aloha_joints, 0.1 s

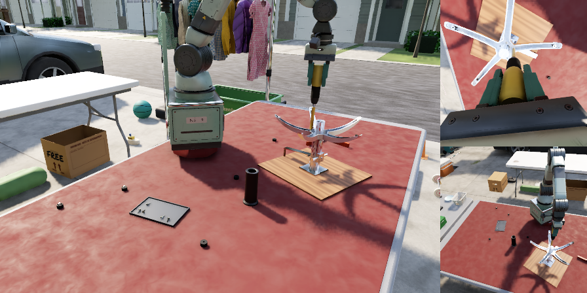R joints 31 20 0 105 0 54 -90, 387 -260 330, 1 -1 -100, -87 50 -1, 34. Camera -134 -1239 548, 18 90 -40, 98 -19 1
[0.538, 0.353, 0.004, 1.836, -0.004, 0.943, -1.575, 0.36]

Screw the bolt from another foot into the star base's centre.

[0.539, 0.363, 0.004, 1.823, -0.004, 0.946, -1.575, 0.00]
